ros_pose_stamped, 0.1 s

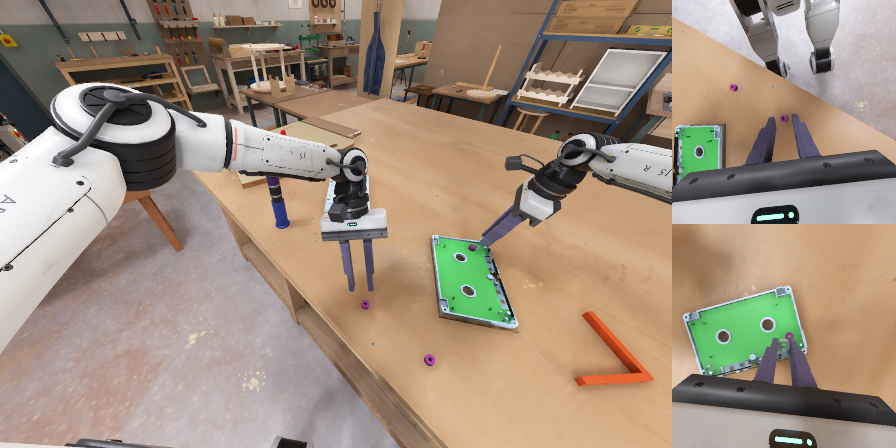R 609 -335 81, 8 20 -98, 88 -47 -3, 21. L 431 -9 75, -38 -19 -91, -2 98 -19, 30. Base. Camera 152 10 513, 72 10 -68, 13 -99 0
right_pose: {position: {x: 0.6092, y: -0.3354, z: 0.0812}, orientation: {x: -0.854, y: -0.509, z: -0.086, w: 0.068}}
right_gripper: {position: 0.0208}
left_pose: {position: {x: 0.4308, y: -0.0093, z: 0.0750}, orientation: {x: -0.008, y: -0.977, z: 0.098, w: 0.191}}
left_gripper: {position: 0.0303}
base: {forward: 0.0000, left: 0.0000, turn_left: 0.000}

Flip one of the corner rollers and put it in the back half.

right_pose: {position: {x: 0.6259, y: -0.3556, z: 0.0654}, orientation: {x: -0.878, y: -0.478, z: -0.019, w: 0.013}}
right_gripper: {position: 0.0153}
left_pose: {position: {x: 0.4180, y: -0.0235, z: 0.0564}, orientation: {x: 0.036, y: -0.983, z: 0.025, w: 0.177}}
left_gripper: {position: 0.0333}
